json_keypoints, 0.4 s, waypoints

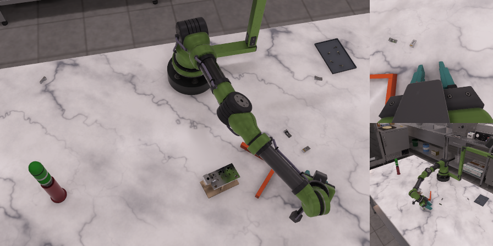R 473 274 33, -52 42 -75, 63 78 0, 39. Camera 816 -187 1096, -49 10 -86, 20 98 0
{"arm": {"points": [535.0, 224.3, 122.9, 454.6, 251.5, 33.2, 491.7, 297.4, 33.2]}}

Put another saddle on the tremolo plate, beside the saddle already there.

{"arm": {"points": [521.5, 234.9, 148.0, 480.4, 229.8, 31.6, 517.5, 275.7, 31.4]}}
